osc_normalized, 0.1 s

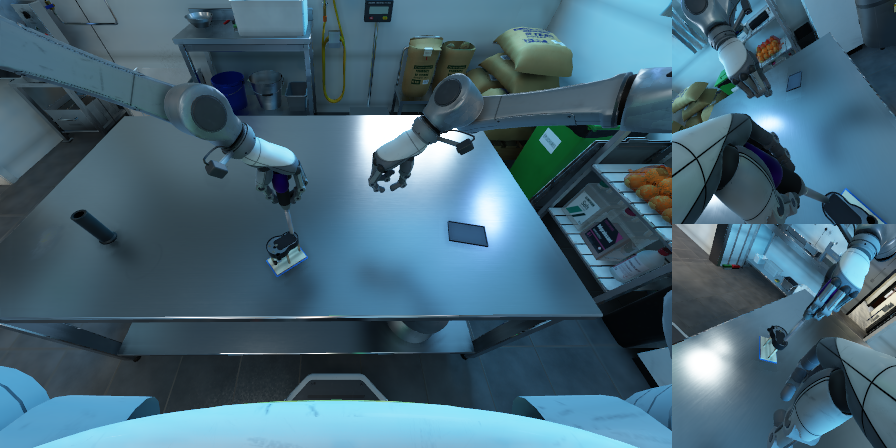R 581 -128 202, 0 0 -100, -18 98 0, 4, tips 17 36 122, 19 65 124, 7 47 80, -11 43 72. L 524 119 233, 1 9 -100, -34 94 8, 21, tips 16 -33 132, 26 -70 134, 7 -69 133, -11 -46 60. Base. Head 0 52. Camera 132 0 643, 61 0 -79, 0 -100 0

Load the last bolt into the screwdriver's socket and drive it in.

[0.000, 0.000, 0.000, 0.000, 0.000, 0.000, 0.93, 0.000, 0.000, 0.000, 0.000, 0.000, 0.000, 0.000, 0.000, 0.000, 0.000, 0.000, 0.000, 0.000, 0.000, -0.012, 0.000, 0.000, 0.000, 0.88, 0.000, 0.000, 0.000, 0.000, 0.000, 0.000, 0.000, 0.000, 0.000, 0.000, 0.000, 0.000, 0.000, 0.000, 0.000, 0.000, 0.000]
